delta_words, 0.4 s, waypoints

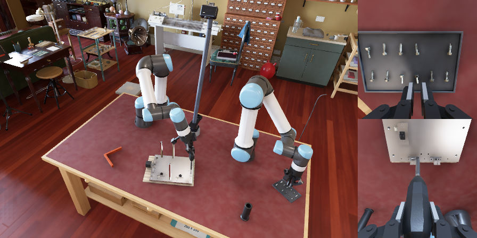R 97 1029 1029, 34 94 -4, 9 1 100, 32. L 713 1212 939, 0 100 -1, -51 1 86, 10. Camera 1252, 1 61 79, 100 -2 0

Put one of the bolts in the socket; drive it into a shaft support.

R left 1 down 4 close 10 L right 0 close 1
